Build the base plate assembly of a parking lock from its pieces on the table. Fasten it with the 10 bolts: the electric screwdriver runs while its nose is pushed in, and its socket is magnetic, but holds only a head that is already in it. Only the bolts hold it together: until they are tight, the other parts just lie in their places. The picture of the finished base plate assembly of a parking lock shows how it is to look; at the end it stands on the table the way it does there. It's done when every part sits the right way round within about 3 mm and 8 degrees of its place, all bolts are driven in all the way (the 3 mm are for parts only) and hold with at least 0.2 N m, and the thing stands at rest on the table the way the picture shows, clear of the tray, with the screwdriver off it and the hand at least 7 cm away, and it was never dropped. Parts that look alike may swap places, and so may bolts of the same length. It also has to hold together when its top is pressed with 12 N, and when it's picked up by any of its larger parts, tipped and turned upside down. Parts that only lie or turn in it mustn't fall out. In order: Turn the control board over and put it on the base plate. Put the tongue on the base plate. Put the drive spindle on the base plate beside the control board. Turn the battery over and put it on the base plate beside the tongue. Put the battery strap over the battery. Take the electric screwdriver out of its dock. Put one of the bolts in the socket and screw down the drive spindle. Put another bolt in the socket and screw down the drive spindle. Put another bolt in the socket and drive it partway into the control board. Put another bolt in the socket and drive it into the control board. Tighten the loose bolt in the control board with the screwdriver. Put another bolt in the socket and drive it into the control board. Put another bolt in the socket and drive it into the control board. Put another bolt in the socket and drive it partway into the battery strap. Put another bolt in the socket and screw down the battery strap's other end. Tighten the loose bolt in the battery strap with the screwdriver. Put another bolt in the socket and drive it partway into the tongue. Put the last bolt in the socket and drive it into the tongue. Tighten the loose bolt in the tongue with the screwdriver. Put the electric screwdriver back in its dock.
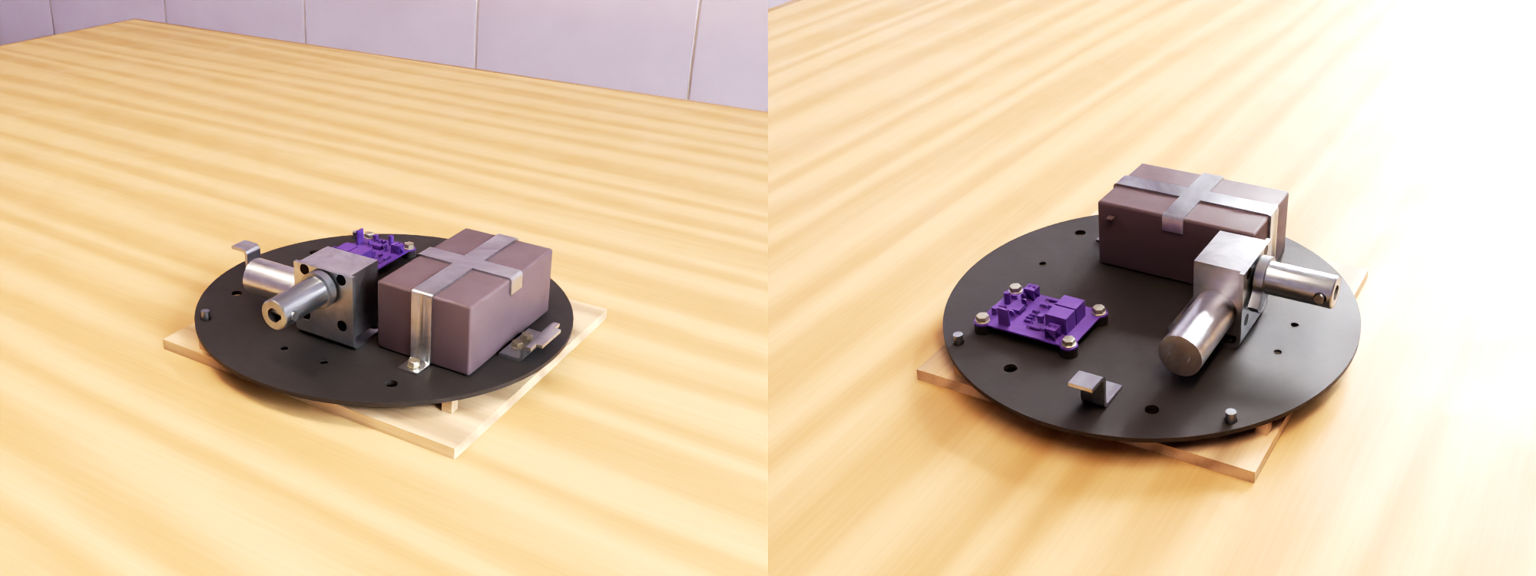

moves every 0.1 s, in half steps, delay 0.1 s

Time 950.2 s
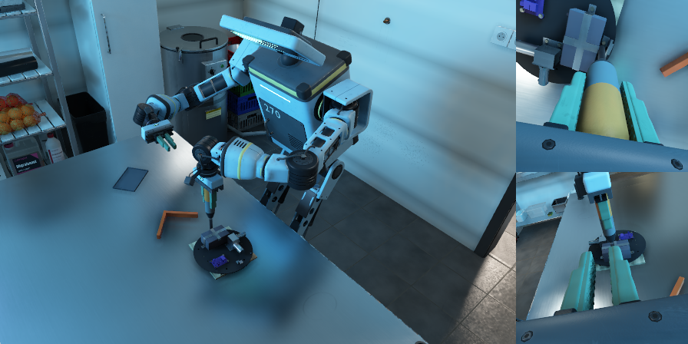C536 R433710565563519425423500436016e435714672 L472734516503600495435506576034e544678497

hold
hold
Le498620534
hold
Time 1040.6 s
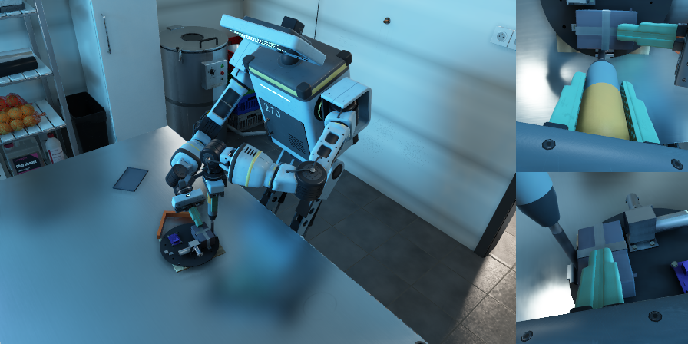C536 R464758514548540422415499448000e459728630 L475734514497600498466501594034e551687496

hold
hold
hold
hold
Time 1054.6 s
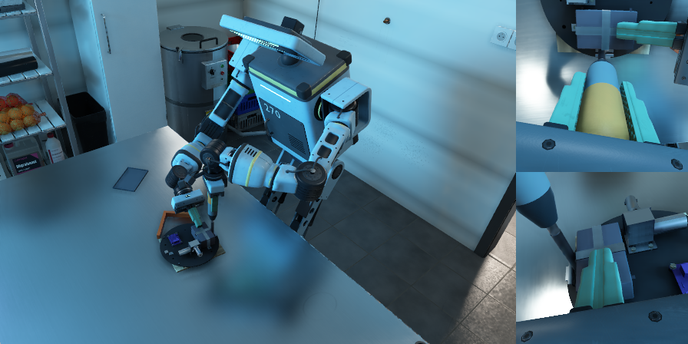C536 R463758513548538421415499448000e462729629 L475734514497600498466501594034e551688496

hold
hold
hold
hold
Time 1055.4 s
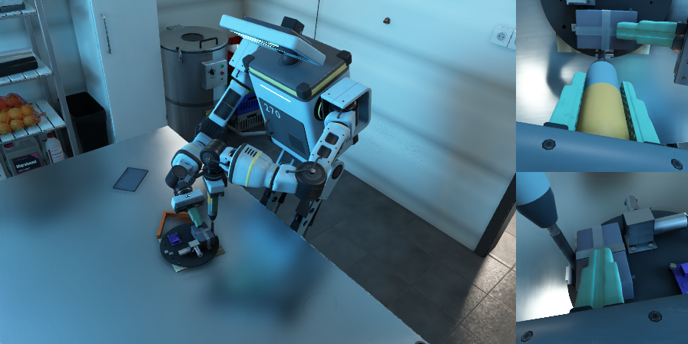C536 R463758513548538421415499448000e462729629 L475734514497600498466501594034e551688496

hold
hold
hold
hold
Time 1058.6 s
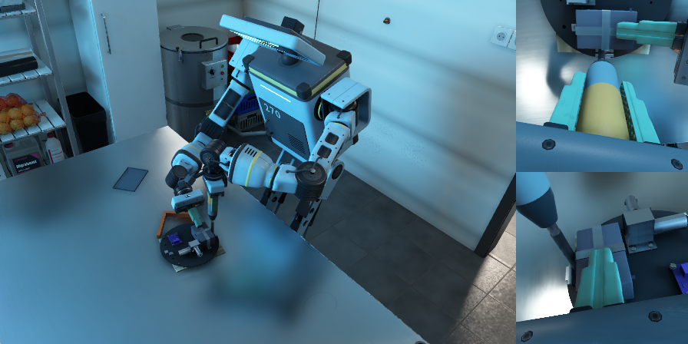C536 R463758513548538421415499448000e462729629 L475734514497600498466501594034e551688496

hold
hold
hold
hold
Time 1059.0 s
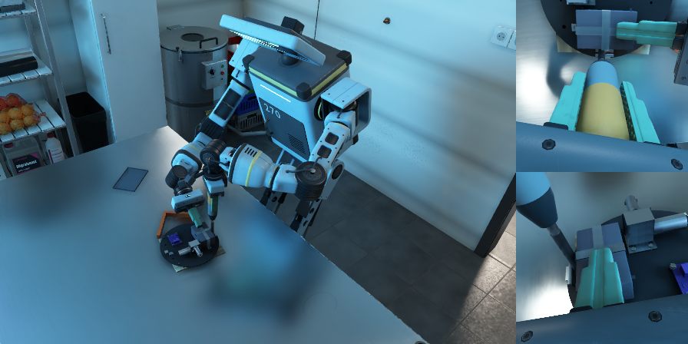C536 R463758513548538421415499448000e462729629 L475734514497600498466501594034e551688496

hold
hold
hold
hold
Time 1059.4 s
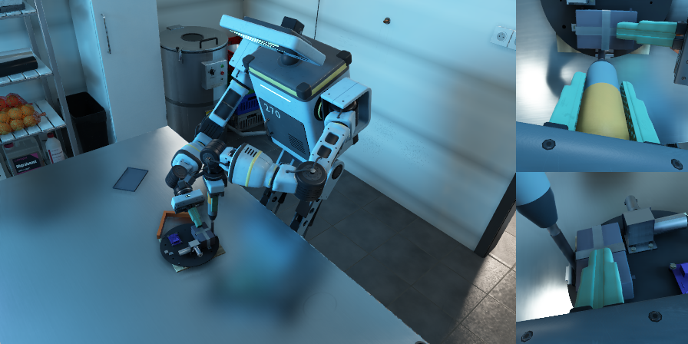C536 R463758513548538421415499448000e462729629 L475734514497600498466501594034e551688496

hold
hold
hold
hold
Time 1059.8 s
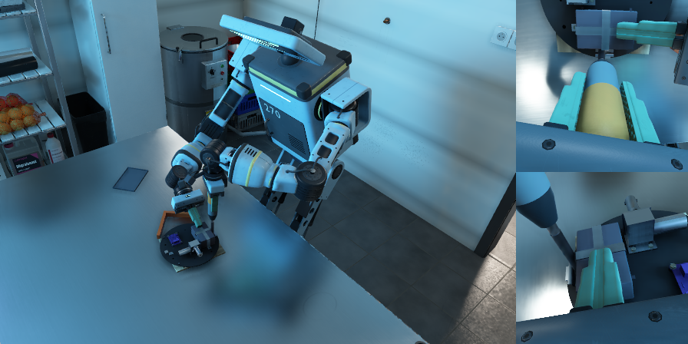C536 R463758513548538421415499448000e462729629 L475734514497600498466501594034e551688496

hold
hold
hold
hold
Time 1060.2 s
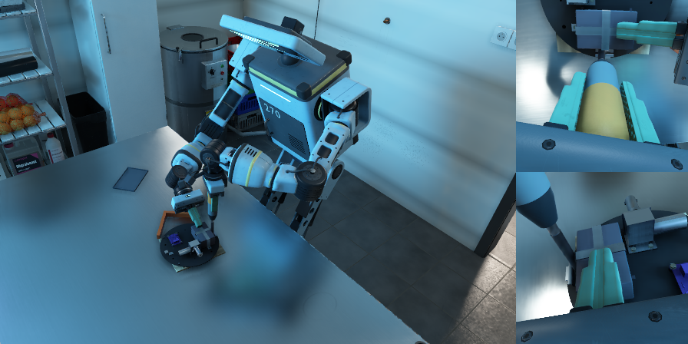C536 R463758513548538421415499448000e462729629 L475734514497600498466501594034e551688496

hold
hold
hold
hold
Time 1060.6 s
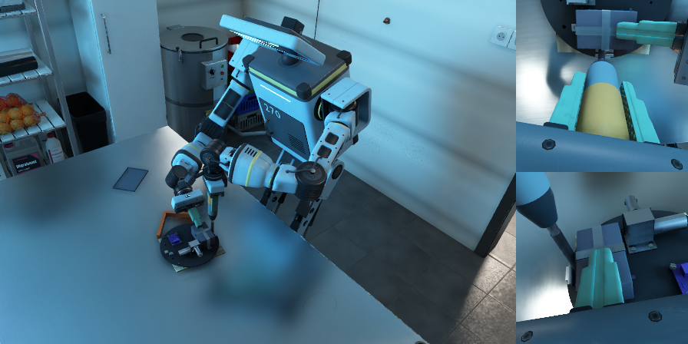C536 R463758513548538421415499448000e462729629 L475734514497600498466501594034e551688496

hold
hold
hold
hold
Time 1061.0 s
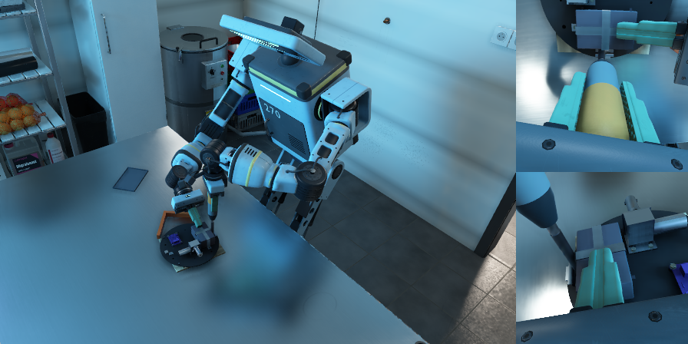C536 R463758513548538421415499448000e462729629 L475734514497600498466501594034e551688496

hold
hold
hold
hold
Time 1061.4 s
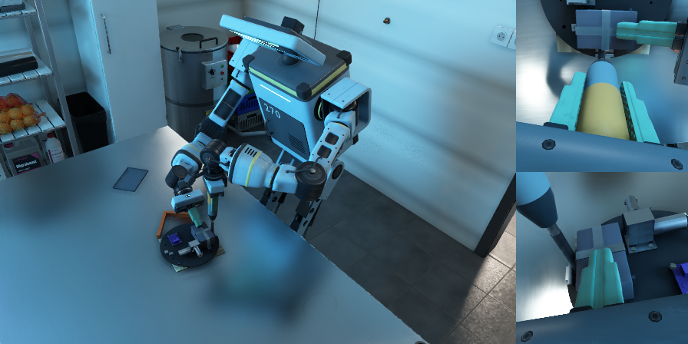C536 R463758513548538421415499448000e462729629 L475734514497600498466501594034e551688496

hold
hold
hold
hold
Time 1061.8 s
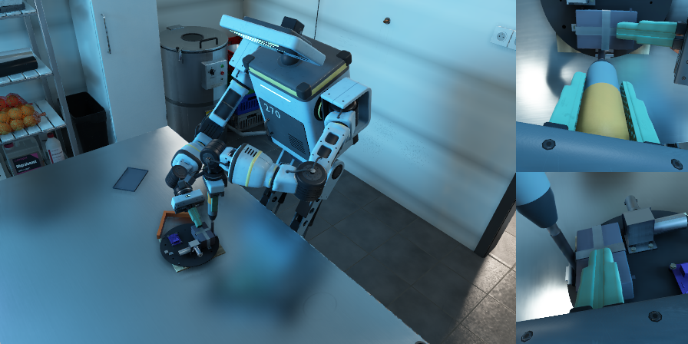C536 R463758513548538421415499448000e462729629 L475734514497600498466501594034e551688496

hold
hold
hold
hold
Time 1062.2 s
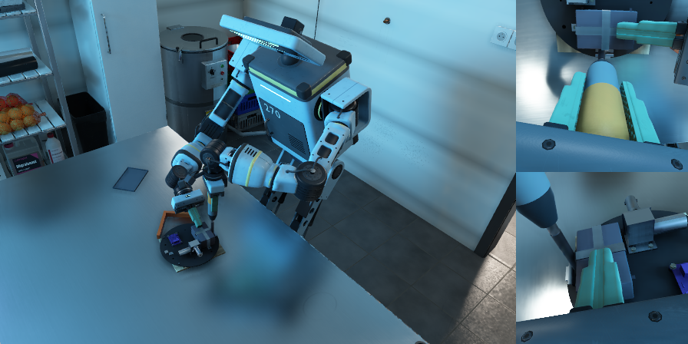C536 R463758513548538421415499448000e462729629 L475734514497600498466501594034e551688496

hold
hold
hold
hold
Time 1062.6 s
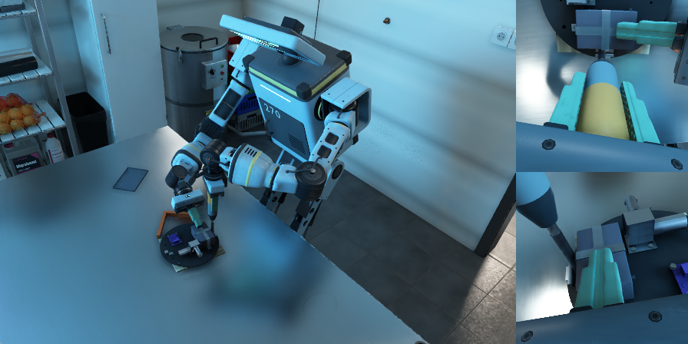C536 R463758513548538421415499448000e462729629 L475734514497600498466501594034e551688496

hold
hold
hold
hold
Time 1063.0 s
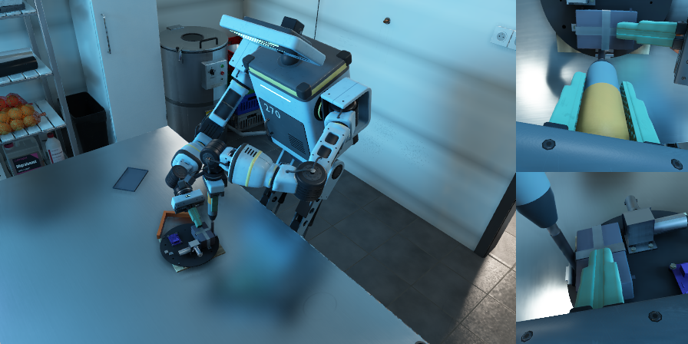C536 R463758513548538421415499448000e462729629 L475734514497600498466501594034e551688496

hold
hold
hold
hold
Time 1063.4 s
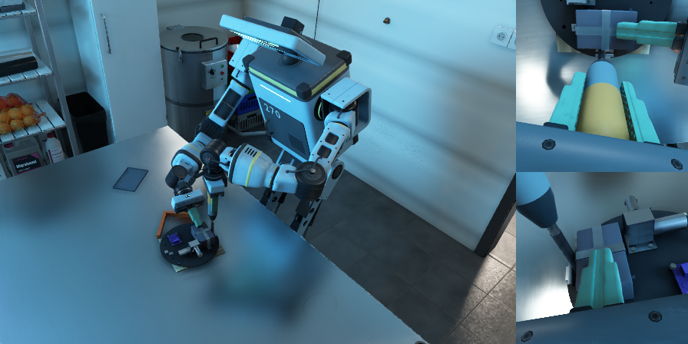C536 R463758513548538421415499448000e462729629 L475734514497600498466501594034e551688496

hold
hold
hold
hold
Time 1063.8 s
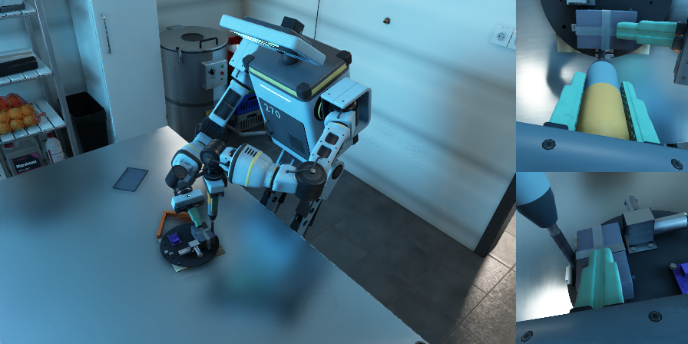C536 R463758513548538421415499448000e462729629 L475734514497600498466501594034e551688496

hold
hold
hold
hold
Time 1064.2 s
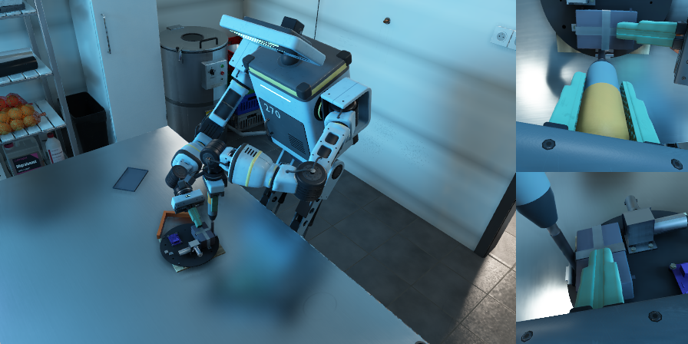C536 R463758513548538421415499448000e462729629 L475734514497600498466501594034e551688496

hold
hold
hold
hold
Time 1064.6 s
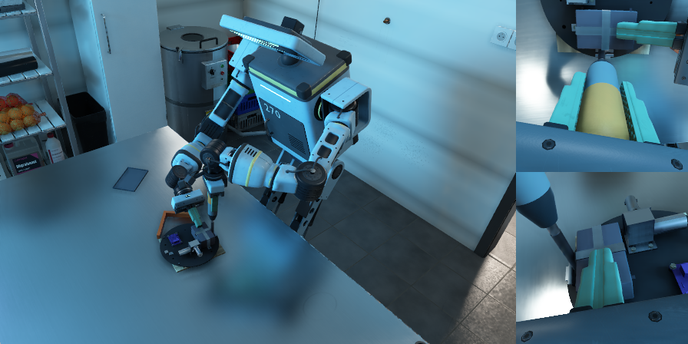C536 R463758513548538421415499448000e462729629 L475734514497600498466501594034e551688496

hold
hold
hold
hold
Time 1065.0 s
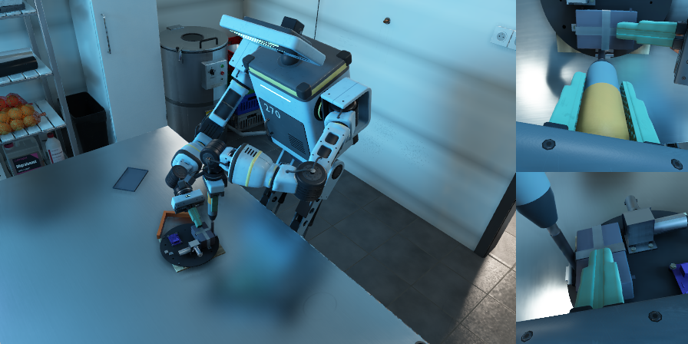C536 R463758513548538421415499448000e462729629 L475734514497600498466501594034e551688496

hold
hold
hold
hold
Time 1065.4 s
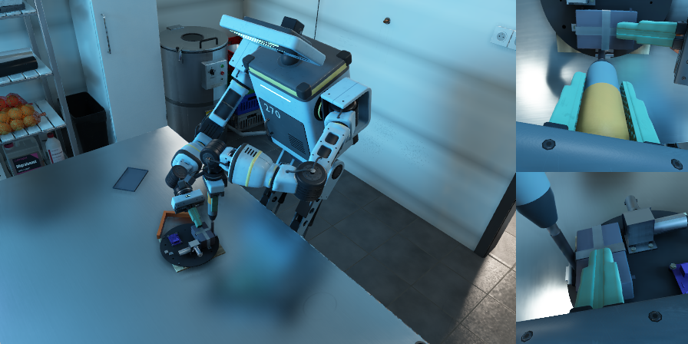C536 R463758513548538421415499448000e462729629 L475734514497600498466501594034e551688496

hold
hold
hold
hold
